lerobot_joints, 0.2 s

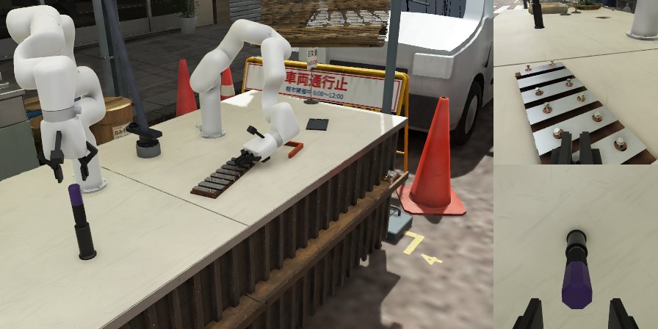R joints 19 -6 -51 116 -5 68 12, 435 -587 257, 0 0 -100, -68 -73 0, 54. L joints -20 39 25 124 64 67 -155, 438 88 46, -25 -93 -28, -97 26 0, 6. Camera 1492 -1143 757, -58 70 -41, 78 63 -3
{"right_j1.pos": 18.8, "right_j2.pos": -6.2, "right_j3.pos": -51.4, "right_j4.pos": 116.3, "right_j5.pos": -4.9, "right_j6.pos": 67.7, "right_j7.pos": 12.4, "right_grip.pos": 60, "left_j1.pos": -20.1, "left_j2.pos": 38.8, "left_j3.pos": 25.0, "left_j4.pos": 124.2, "left_j5.pos": 63.6, "left_j6.pos": 66.5, "left_j7.pos": -155.0, "left_grip.pos": 7}

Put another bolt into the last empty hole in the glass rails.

{"right_j1.pos": 18.8, "right_j2.pos": -6.2, "right_j3.pos": -51.4, "right_j4.pos": 116.3, "right_j5.pos": -4.9, "right_j6.pos": 67.7, "right_j7.pos": 12.4, "right_grip.pos": 60, "left_j1.pos": -20.1, "left_j2.pos": 39.0, "left_j3.pos": 25.0, "left_j4.pos": 124.1, "left_j5.pos": 63.6, "left_j6.pos": 66.5, "left_j7.pos": -155.1, "left_grip.pos": 24}
